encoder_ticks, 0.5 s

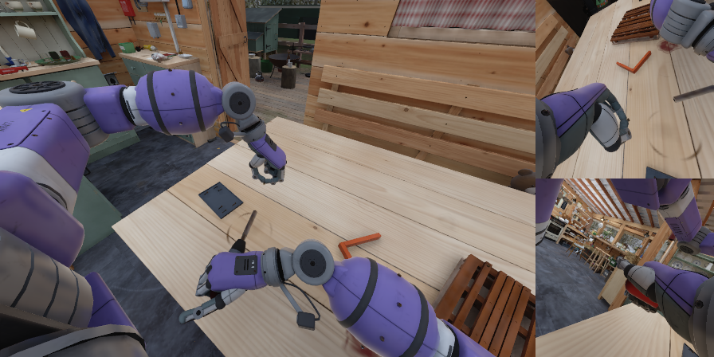R joints 76 12 -85 107 -76 45 123, 180 202 91, -40 43 -81, -46 67 58, 0, tips 67 95 79, 21 40 79, 5 37 75, -11 35 68. L joints 116 72 -90 110 100 -67 -24, 448 259 155, -15 18 -97, -46 86 23, 0, tips 18 -41 106, 19 -53 107, 7 -45 63, -10 -43 56. Torso joints 386. Base. Head 35 44. Camera 167 48 509, 59 42 -69, 58 -82 0
2907,2190,1078,3271,1187,2556,3451,0,67,95,79,21,40,79,5,37,75,-11,35,68,3372,2863,1026,3305,3186,1291,1772,0,18,-41,106,19,-53,107,7,-45,63,-10,-43,56,386,0,0,2048,2451,2548

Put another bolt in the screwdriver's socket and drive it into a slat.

2908,2190,1076,3271,1184,2555,3451,0,64,96,79,22,40,73,5,39,67,-11,37,62,3374,2817,1033,3247,3257,1239,1650,0,19,-46,103,20,-48,104,7,-45,63,-10,-43,57,387,0,0,2048,2450,2547
